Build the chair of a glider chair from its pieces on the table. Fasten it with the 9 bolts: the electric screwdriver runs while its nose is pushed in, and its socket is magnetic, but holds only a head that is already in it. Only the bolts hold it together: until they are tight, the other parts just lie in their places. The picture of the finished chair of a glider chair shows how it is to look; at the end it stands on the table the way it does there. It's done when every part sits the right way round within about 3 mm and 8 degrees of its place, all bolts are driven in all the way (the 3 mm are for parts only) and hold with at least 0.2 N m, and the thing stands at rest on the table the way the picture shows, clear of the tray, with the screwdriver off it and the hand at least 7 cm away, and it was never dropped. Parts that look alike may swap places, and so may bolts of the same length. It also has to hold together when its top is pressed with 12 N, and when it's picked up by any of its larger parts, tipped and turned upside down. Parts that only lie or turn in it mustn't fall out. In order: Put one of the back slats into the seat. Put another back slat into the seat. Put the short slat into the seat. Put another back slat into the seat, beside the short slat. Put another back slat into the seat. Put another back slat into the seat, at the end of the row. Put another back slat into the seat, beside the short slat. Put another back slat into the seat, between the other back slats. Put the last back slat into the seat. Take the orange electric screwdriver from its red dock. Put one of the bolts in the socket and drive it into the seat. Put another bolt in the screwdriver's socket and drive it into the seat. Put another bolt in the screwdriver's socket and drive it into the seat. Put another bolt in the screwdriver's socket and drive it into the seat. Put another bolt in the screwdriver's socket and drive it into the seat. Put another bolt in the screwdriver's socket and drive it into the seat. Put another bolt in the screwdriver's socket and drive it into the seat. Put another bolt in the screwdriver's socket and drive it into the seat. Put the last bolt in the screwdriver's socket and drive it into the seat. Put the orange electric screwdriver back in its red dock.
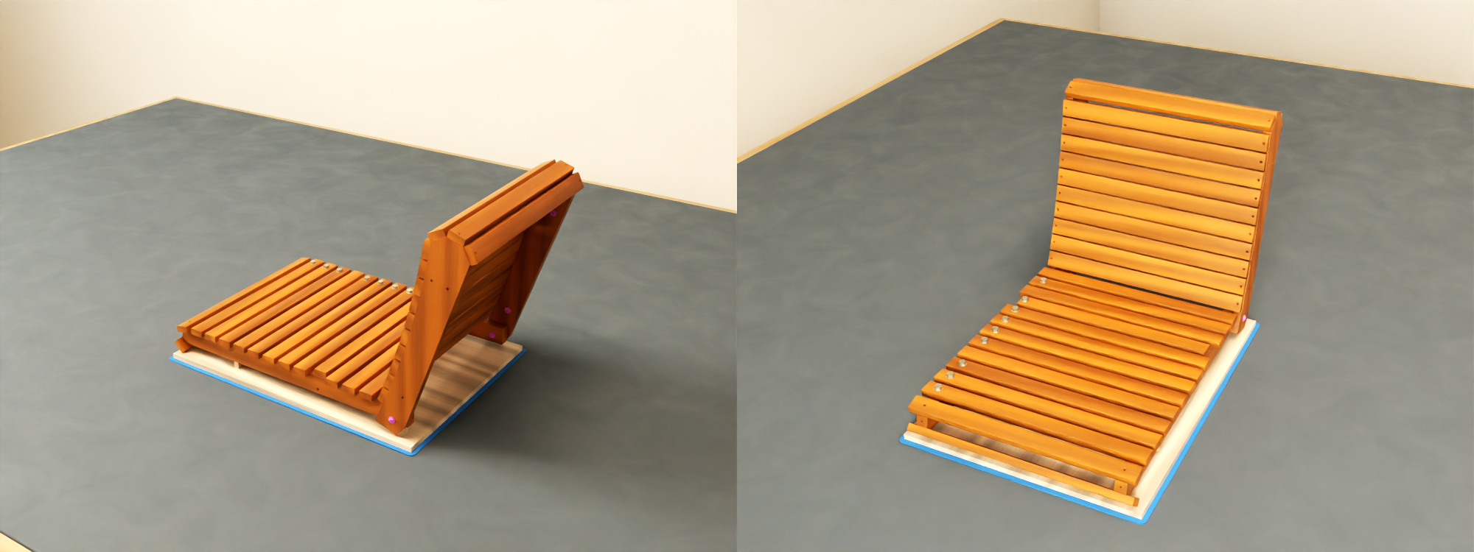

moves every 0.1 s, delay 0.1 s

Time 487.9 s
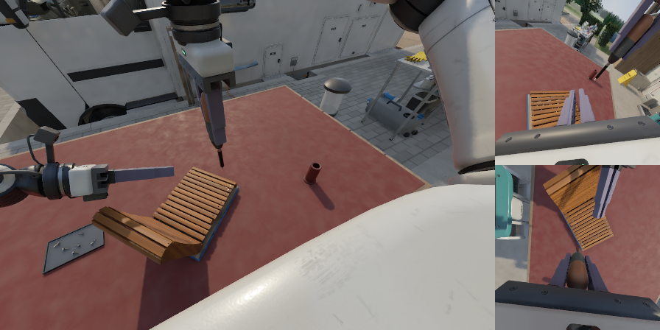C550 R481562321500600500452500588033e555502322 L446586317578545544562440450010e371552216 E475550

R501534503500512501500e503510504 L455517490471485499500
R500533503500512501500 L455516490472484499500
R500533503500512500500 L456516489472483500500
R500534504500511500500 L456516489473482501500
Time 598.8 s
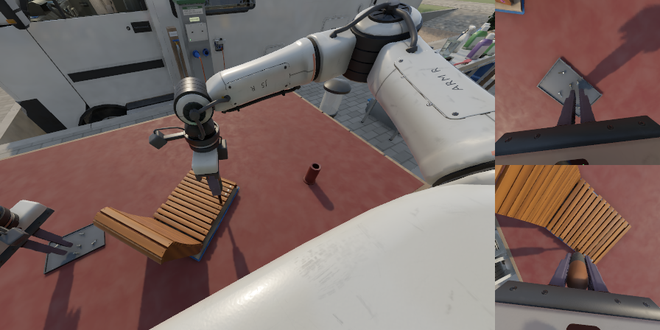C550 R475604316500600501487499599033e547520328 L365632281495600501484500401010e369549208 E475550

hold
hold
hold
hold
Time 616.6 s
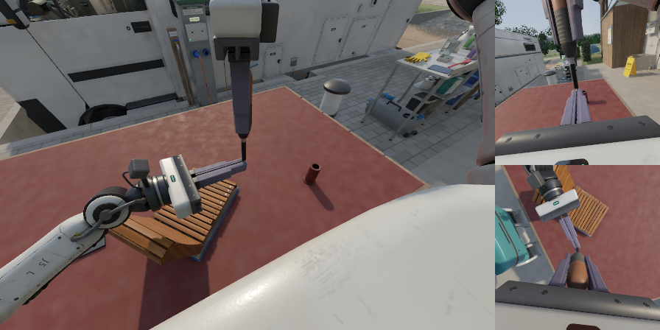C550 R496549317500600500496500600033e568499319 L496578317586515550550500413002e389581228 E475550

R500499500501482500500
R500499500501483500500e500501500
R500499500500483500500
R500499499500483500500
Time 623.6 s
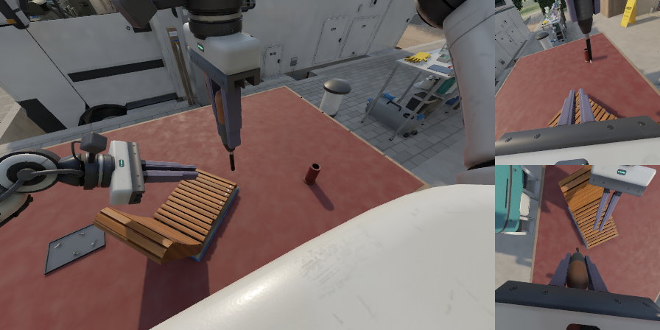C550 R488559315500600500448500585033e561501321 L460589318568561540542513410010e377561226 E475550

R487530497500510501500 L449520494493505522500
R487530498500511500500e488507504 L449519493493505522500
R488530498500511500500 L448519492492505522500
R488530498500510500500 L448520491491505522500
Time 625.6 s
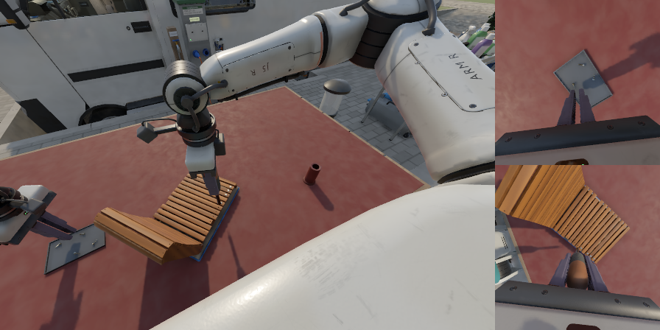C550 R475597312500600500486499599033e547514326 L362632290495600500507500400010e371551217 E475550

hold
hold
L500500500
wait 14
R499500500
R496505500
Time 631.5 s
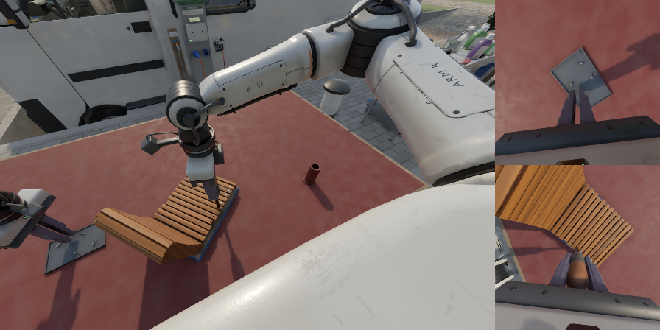C550 R474604312500600501486499599033e544517327 L361633289495600500507500400010e371551216 E475550

hold
hold
hold
hold
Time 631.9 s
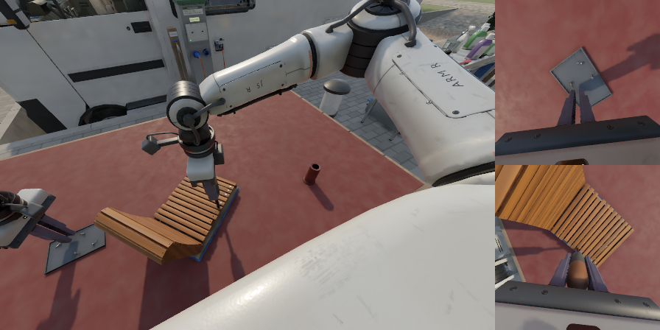C550 R474604312500600501486499599033e544517327 L361633289495600500507500400010e371551216 E475550

hold
hold
hold
hold
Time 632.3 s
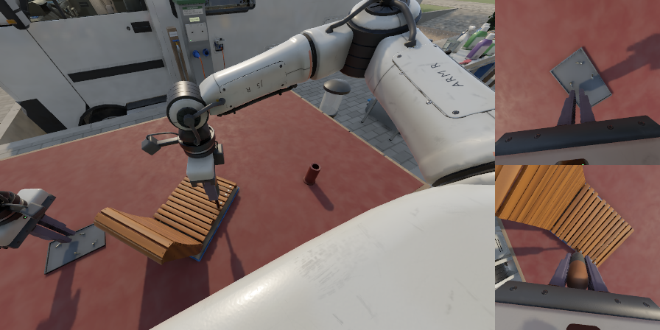C550 R474604312500600501486499599033e544517327 L361633289495600500507500400010e371551216 E475550

hold
hold
hold
hold
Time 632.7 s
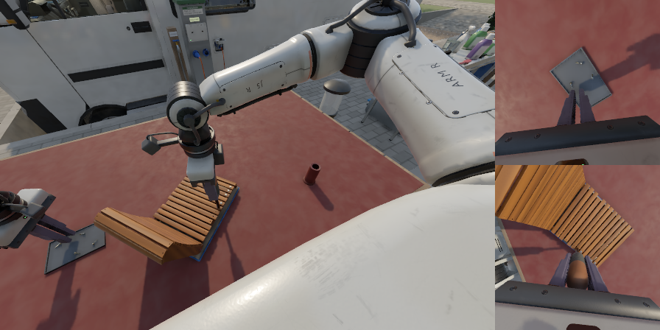C550 R474604312500600501486499599033e544517327 L361633289495600500507500400010e371551216 E475550

R502505499
R502506499
hold
R501505500
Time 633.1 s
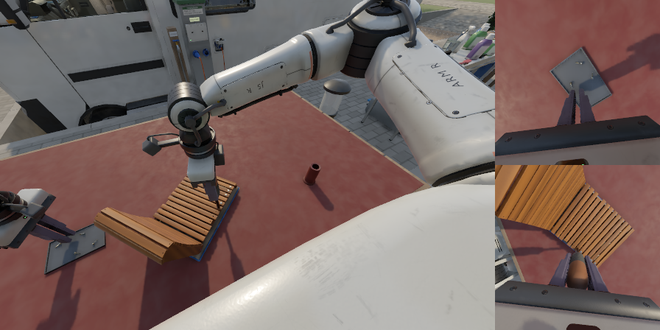C550 R474604312499600501486499599033e545518327 L361633289495600500507500400010e371551216 E475550

hold
R502505500
R502505500
R501506500
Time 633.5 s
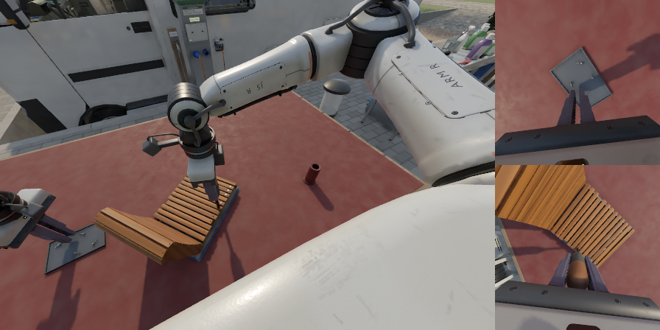C550 R474605312499600501486499599033e545518327 L361633289495600500507500400010e371551216 E475550

hold
hold
hold
hold
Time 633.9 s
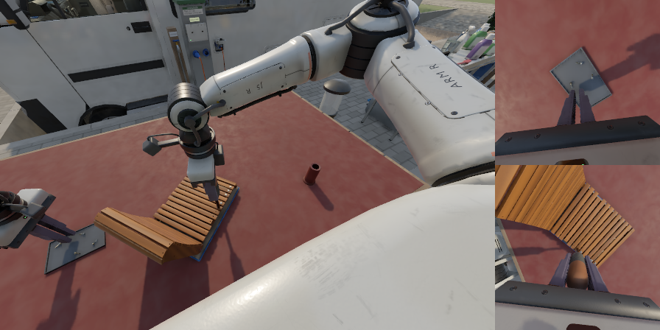C550 R474605312500600501486499599033e544518327 L361633289495600500507500400010e371551216 E475550

hold
hold
hold
hold
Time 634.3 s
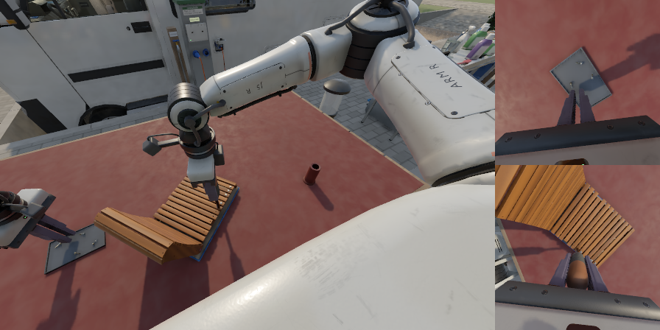C550 R474605312500600501486499599033e544518327 L361633289495600500507500400010e371551216 E475550

hold
hold
hold
hold
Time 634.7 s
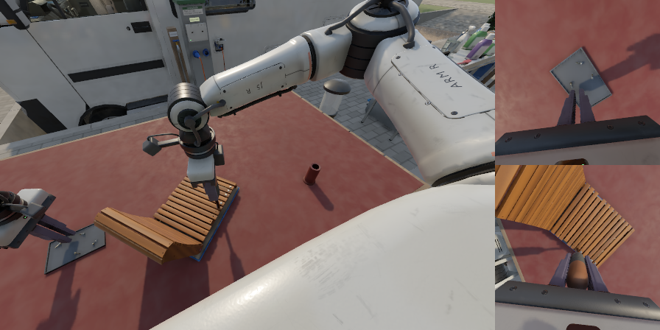C550 R474605312500600501486499599033e544518327 L361633289495600500507500400010e371551216 E475550

hold
hold
hold
hold
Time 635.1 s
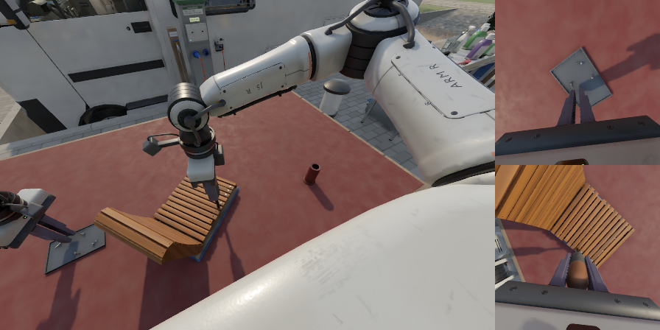C550 R474605312500600501486499599033e544518327 L361633289495600500507500400010e371551216 E475550

hold
hold
hold
hold
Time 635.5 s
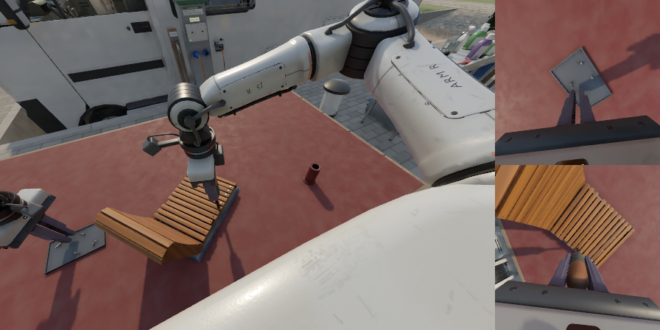C550 R474605312500600501486499599033e544518327 L361633289495600500507500400010e371551216 E475550

hold
hold
hold
hold
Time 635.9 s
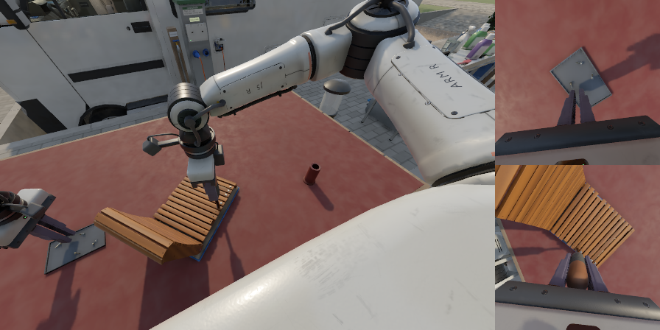C550 R474605312500600501486499599033e544518327 L361633289495600500507500400010e371551216 E475550

hold
hold
hold
hold
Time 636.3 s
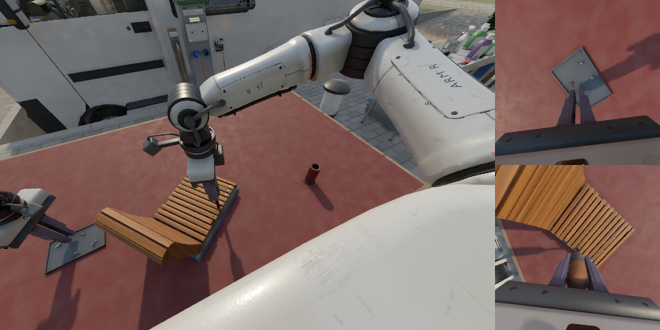C550 R474605312500600501486499599033e544518327 L361633289495600500507500400010e371551216 E475550

hold
hold
hold
hold
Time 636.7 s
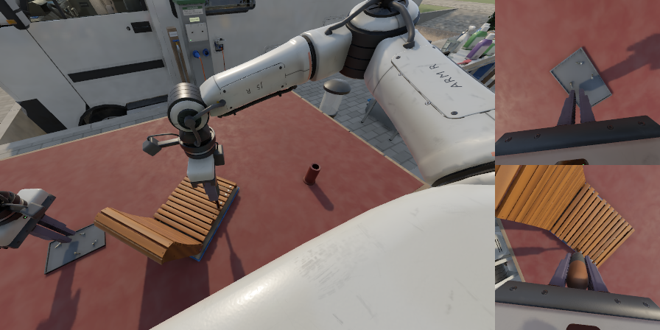C550 R474605312500600501486499599033e544518327 L361633289495600500507500400010e371551216 E475550

hold
hold
hold
hold
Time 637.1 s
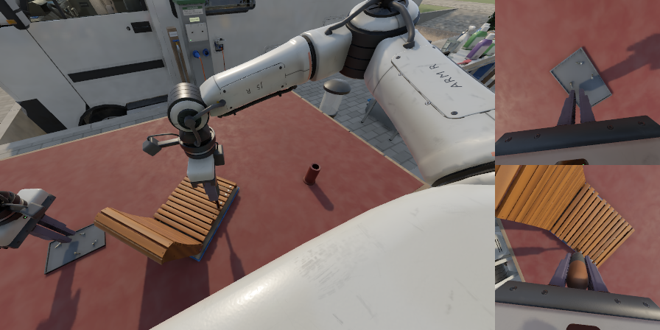C550 R474605312500600501486499599033e544518327 L361633289495600500507500400010e371551216 E475550

hold
hold
hold
hold
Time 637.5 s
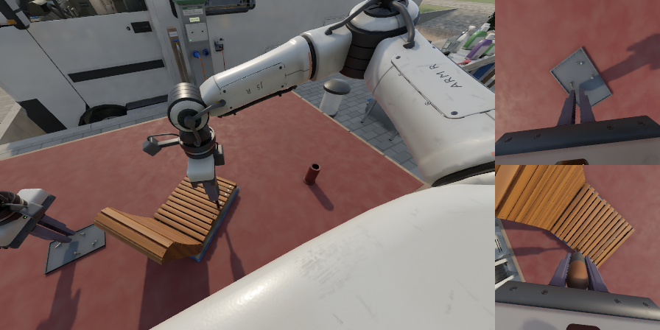C550 R474605312500600501486499599033e544518327 L361633289495600500507500400010e371551216 E475550

hold
hold
hold
hold
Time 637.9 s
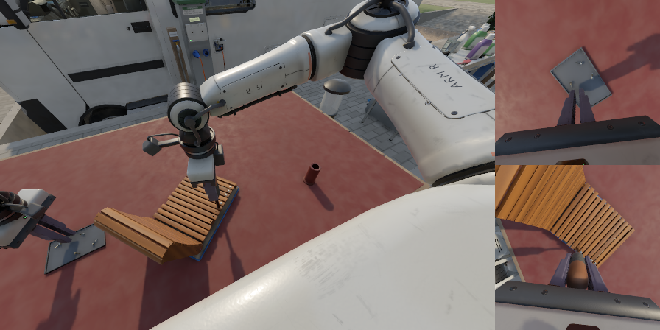C550 R474605312500600501486499599033e544518327 L361633289495600500507500400010e371551216 E475550

hold
hold
hold
hold
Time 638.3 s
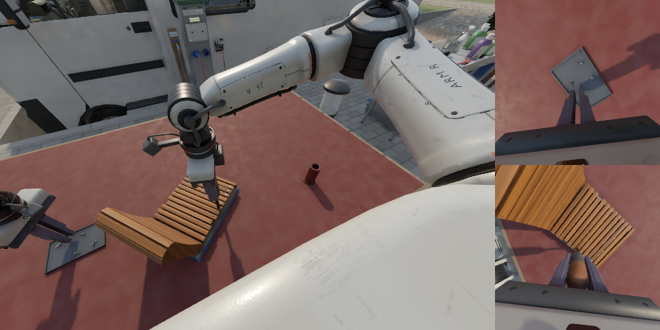C550 R474605312500600501486499599033e544518327 L361633289495600500507500400010e371551216 E475550

hold
hold
hold
hold
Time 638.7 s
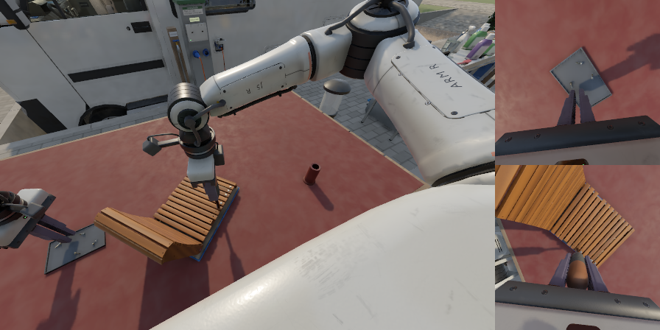C550 R474605312500600501486499599033e544518327 L361633289495600500507500400010e371551216 E475550

hold
hold
hold
hold
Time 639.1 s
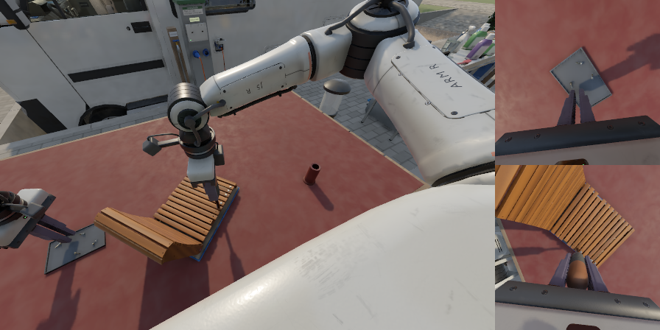C550 R474605312500600501486499599033e544518327 L361633289495600500507500400010e371551216 E475550

hold
hold
hold
hold
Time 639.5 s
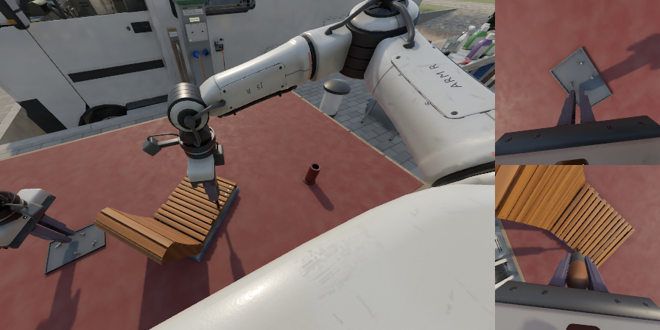C550 R474605312500600501486499599033e544518327 L361633289495600500507500400010e371551216 E475550

hold
hold
hold
hold
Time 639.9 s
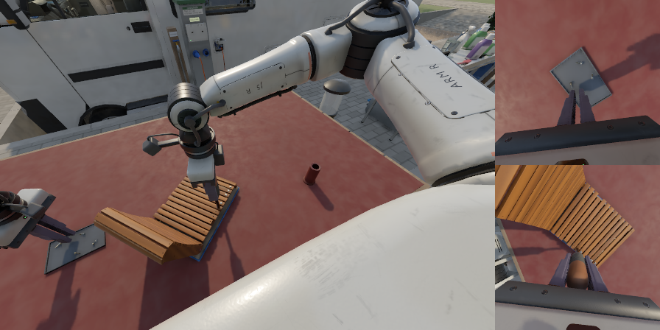C550 R474605312500600501486499599033e544518327 L361633289495600500507500400010e371551216 E475550

hold
hold
hold
hold
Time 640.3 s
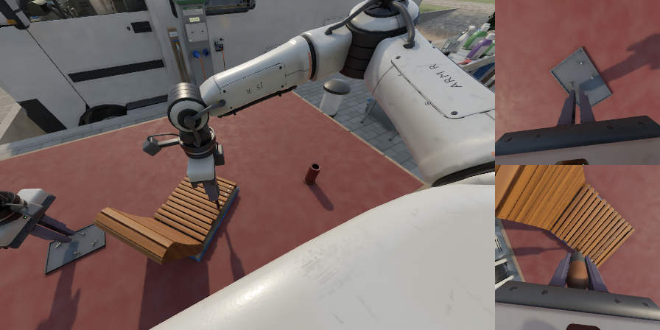C550 R474605312500600501486499599033e544518327 L361633289495600500507500400010e371551216 E475550

hold
hold
hold
hold
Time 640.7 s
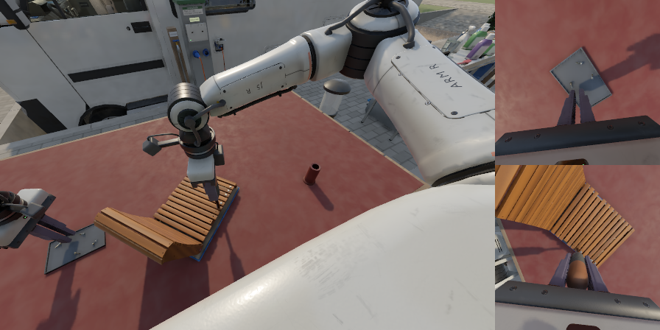C550 R474605312500600501486499599033e544518327 L361633289495600500507500400010e371551216 E475550

hold
R501504500 L500501501500499500500
R500500500 L501501501500497500500
R499496500 L502501502500494500500
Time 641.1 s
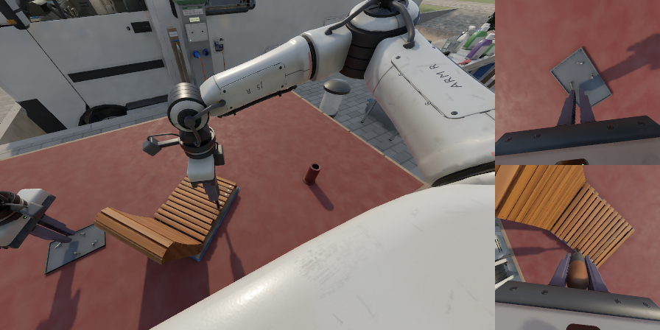C550 R474604312500600501486499599033e544518327 L361633290495600500509500400010e371551216 E475550

R499494500 L503502503500490500500
R500492500 L503503504500486500500
R500487499 L504503504500485500500
R500487499 L504503504500486500500
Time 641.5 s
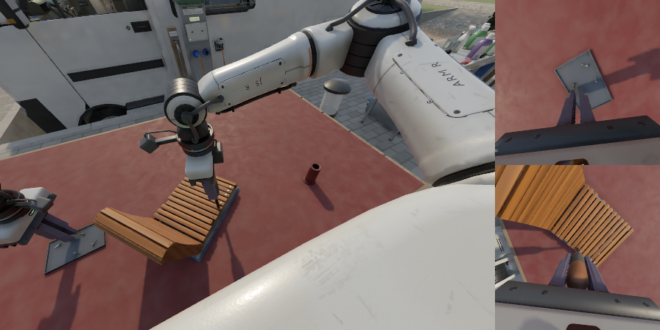C550 R473602312500600500486500599033e544517327 L362634291495600499522500403010e372552218 E475550

R500489500 L503504503500488500500
R500492500 L502505502500492500500
L501505501500496500500
L500505500
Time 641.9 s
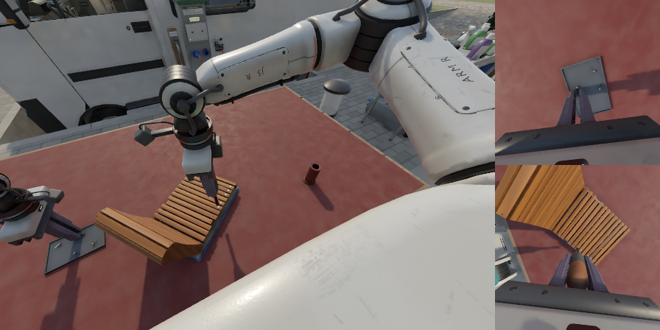C550 R474598312500600501486499599033e545515326 L364635292495600498539500408010e372553220 E475550

L500505500
hold
hold
L500501500501500500491
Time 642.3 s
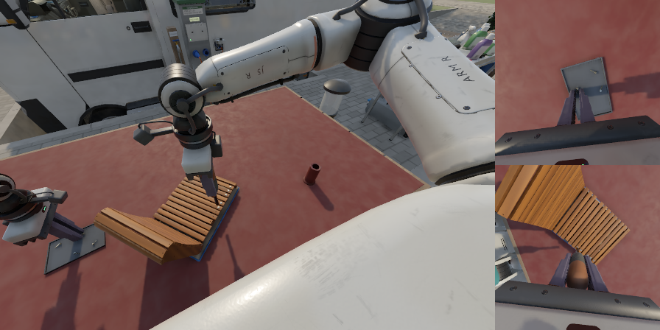C550 R473598312500600501486499599033e545515326 L364637292495600498540500408010e373554220 E475550

hold
hold
R500499500
hold
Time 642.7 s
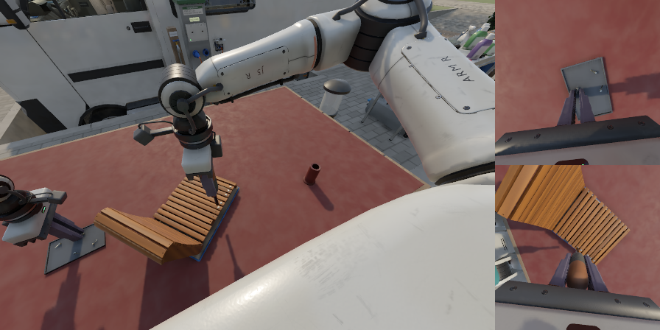C550 R473598312500600501486499599033e545515326 L364637292495600499540501408010e372554220 E475550

hold
hold
hold
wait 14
R501496500500502500500 L500499500
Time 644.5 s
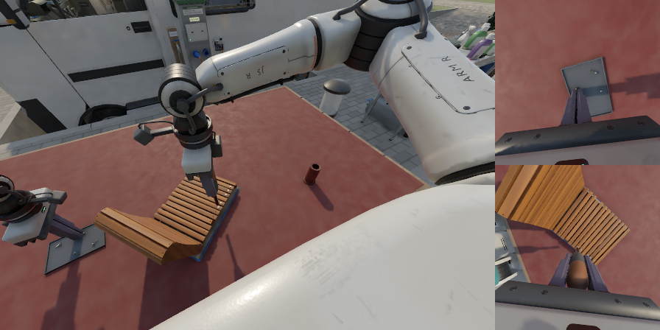C550 R473598312500600501486499599033e545515326 L364637292495600499540501408002e372554220 E475550

R502492501500503500500 L499497500
R505485502500505500500 L500493501
R507478503500507500500 L502489502
R509473503500509500500e512484496 L507485507e500492506
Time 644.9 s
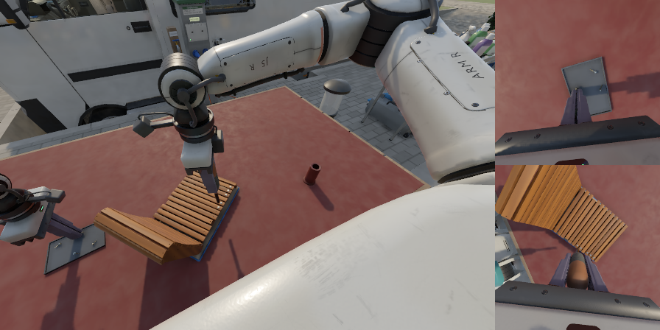C550 R475593313500600501492499600033e547513326 L364635292495600498540500408002e372553220 E475550

R510469503500510500500 L513483512
R511468502500510500500 L522480517
R511468502500511500500 L530479521
R511468502500511499500 L537479522
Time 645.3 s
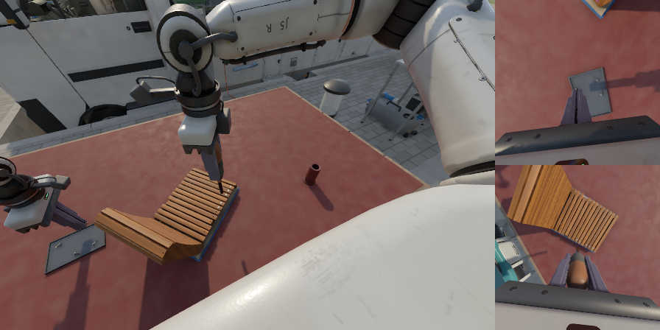C550 R480579314500600501509499600033e554505324 L373626300495600499540501408002e373550226 E475550

R511467503500511499500 L542480520
R511468504500510500500 L544480518500500499500
R510468504500510500500 L545481517501500498500
R511468503500511500500e511485490 L548481517503500494500
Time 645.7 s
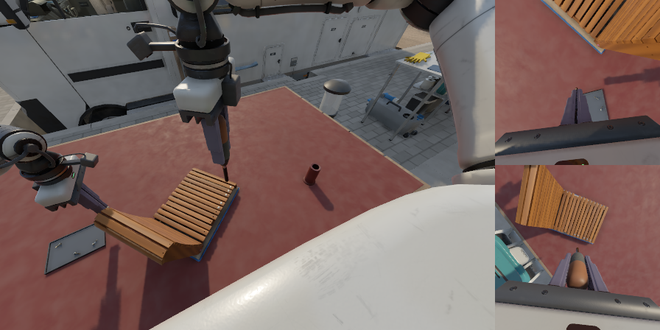C550 R484567315500600501523500597033e558501322 L389619307496600499540501408002e376549233 E475550

R512468502500511500500 L550481517505499490500
R513468502500511500500 L550481515508499485500
R513469503500511500500 L551482513510499482500
R512473504500510500500 L551483512511498480500
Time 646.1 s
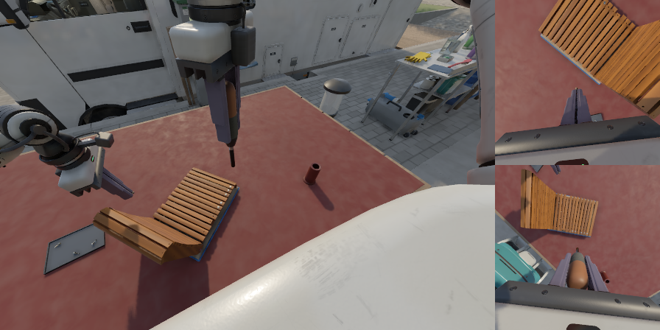C550 R490551316500600500541500591033e564494317 L414609314516598510542503409002e378550237 E475550

R512477503500508499500 L552482512511498480500e497508491
R510485503500506499500 L553481511511499480500
R507492502500505500500 L553480509511499479500
L554480508510499479500
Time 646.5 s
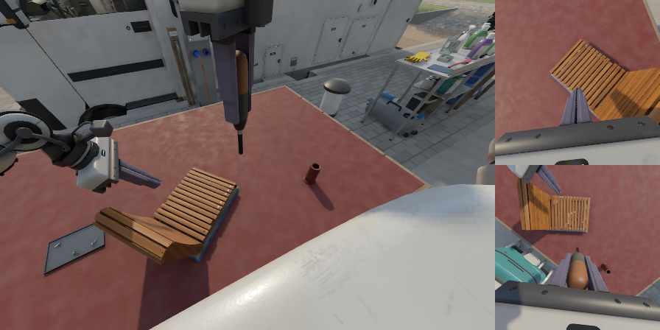C550 R494544318500600500549500587033e567492315 L434602319540589524545504411002e378552235 E475550

R501500501 L554480508510499479500
L554480506510499480500
L553479503511498480500
L553479501511498479500
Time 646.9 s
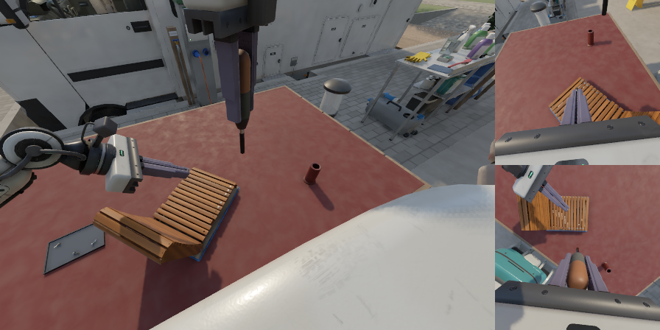C550 R495544318500600500551500586033e568492315 L457593322563568537547504412002e379560232 E475550

L552480499510499479500
L551480496510500479500
L550479494510500480500
L545480491509500481500
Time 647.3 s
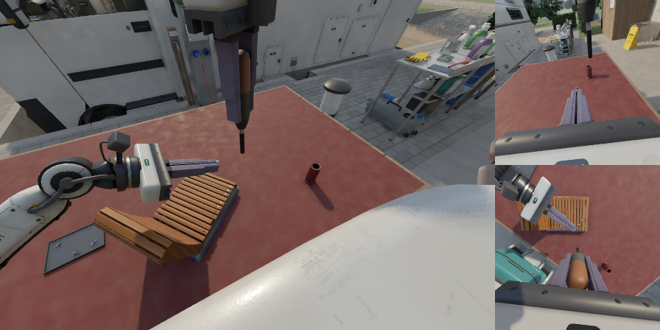C550 R495544318500600500551500586033e568492315 L480584321579540546550502413002e383571230 E475550

L538483490508499484500
L526488491506499488500
L516493493503500493500
L507498497501501497500
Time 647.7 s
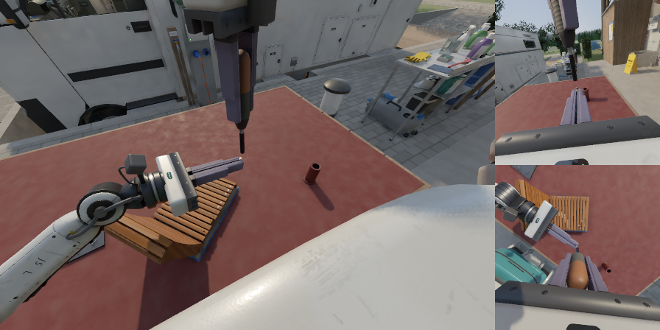C550 R495544318500600500551500586033e568492315 L494577317585517550551500414002e389581227 E475550

L502500499
hold
L500500500500500500500
hold
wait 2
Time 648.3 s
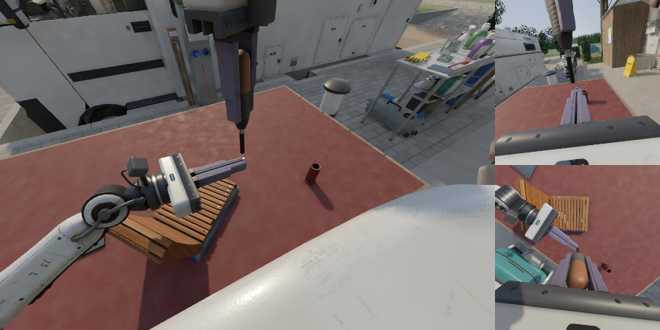C550 R495544318500600500551500586033e568492315 L495577317585516550550500414002e390583227 E475550

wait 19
R500500499
R501503497
R502505496
R502506497
R501505498
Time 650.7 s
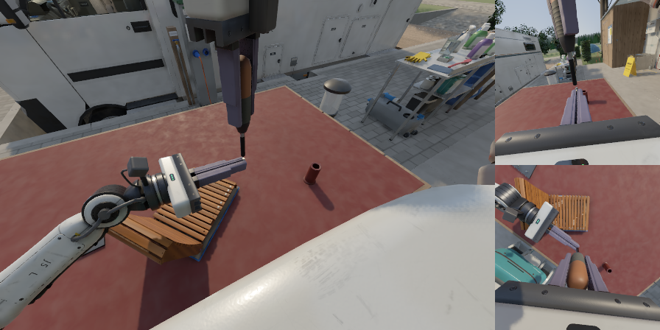C550 R495546317500600500551500586033e568492315 L495577317585516550550500414002e390583227 E475550

R501504499
R500503500
R500502500
R500501499
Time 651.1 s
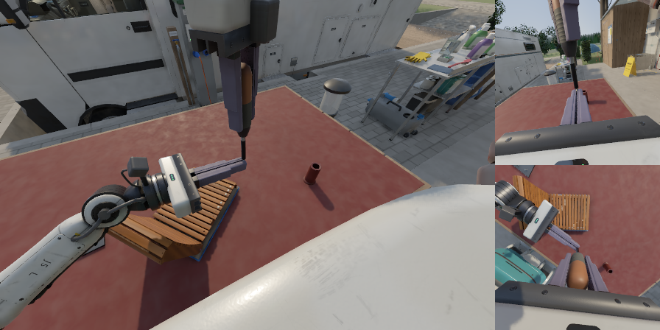C550 R495548317500600500551500586033e569493316 L495577317585516550550500414002e390583227 E475550

hold
hold
hold
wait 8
R500500499500495500500
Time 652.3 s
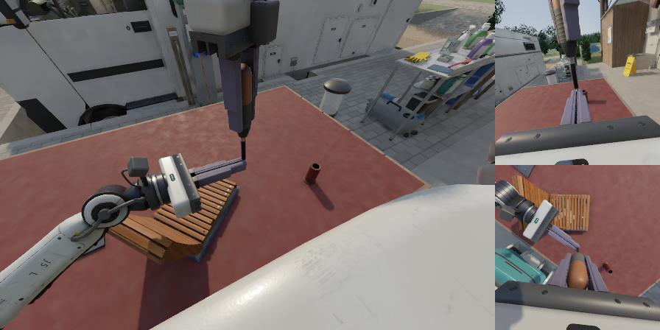C550 R495548316500600501551499586033e569493316 L495577317585516549550500413002e390583227 E475550

R501500499500487500500e500500501
R501501499499483500500
R501501499499483500500
R500501500499483499500 L500499500
